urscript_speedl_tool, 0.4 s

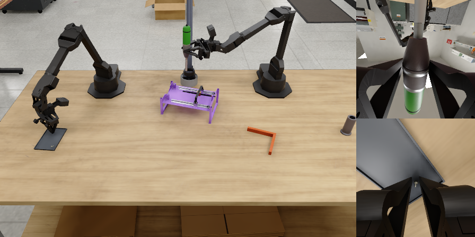R -603 940 1081, 1 100 1, -73 0 68, 13. L 27 652 1338, -97 -10 -23, 23 0 -97, 36. Camera 956, -1 63 78, 100 1 0

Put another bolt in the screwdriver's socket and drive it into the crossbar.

speedl(in_tool([-0.017, 0.001, -0.024, 0.00, 0.01, -0.01]), a=5) # right
rq_move(207) # right
speedl(in_tool([0.000, 0.000, 0.000, 0.00, 0.00, 0.00]), a=5) # left
rq_move(154) # left
